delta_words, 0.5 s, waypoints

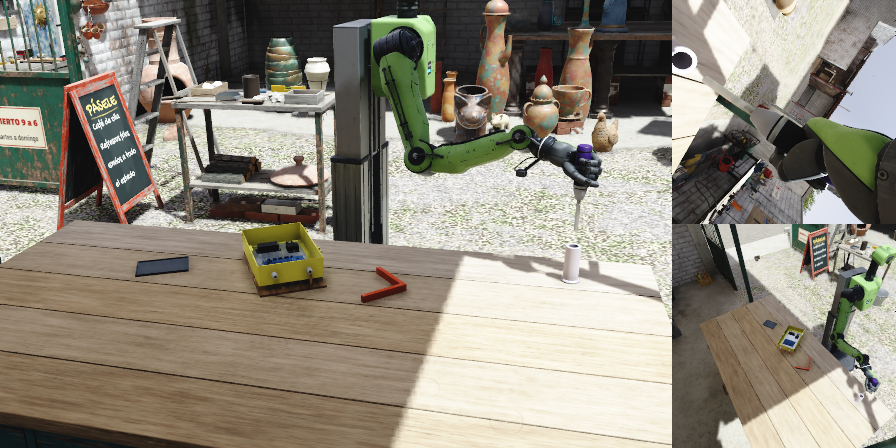R 614 528 1594, 22 15 -96, 96 16 24, 0, tips 36 65 102, 20 36 71, 6 34 70, -9 30 66. Base. Camera 1590, -1 37 93, 100 3 0

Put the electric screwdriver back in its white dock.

R down 28 away 1 ccw 1t497505497i501507483m499508487r500510485 B500500500
